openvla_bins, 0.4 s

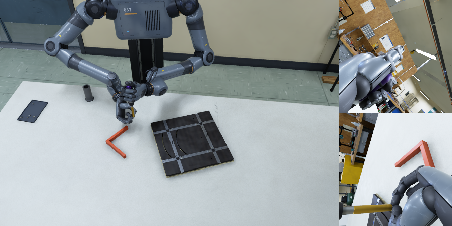R -167 22 1350, 84 35 -41, -41 91 -8, 0, tips 17 38 107, 24 51 109, 6 44 68, -13 42 61. L -225 -109 1224, -97 -16 -19, -7 -55 83, 0, tips 69 -94 79, 25 -47 84, 6 -35 72, -13 -37 72. Base. Camera 1087, 0 -69 -73

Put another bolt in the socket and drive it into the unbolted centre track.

128 128 128 128 128 128 18 129 121 128 129 134 128 128 128 132 128 127 132 128 128 128 128 128 128 0 128 128 128 128 128 128 128 128 128 128 128 128 128 128 128
